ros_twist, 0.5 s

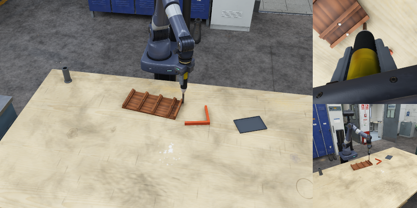R 463 214 172, 0 -1 -100, -87 49 0, 35. Base. Camera 1847 367 1256, -73 -16 -67, -20 98 -2

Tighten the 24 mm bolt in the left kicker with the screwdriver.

twist: {linear: {x: -0.001, y: -0.004, z: 0.000}, angular: {x: 0.00, y: 0.00, z: 0.00}}
gripper: {position: 0.000}
cmd_vel: {linear: {x: 0.000, y: 0.000}, angular: {z: 0.000}}
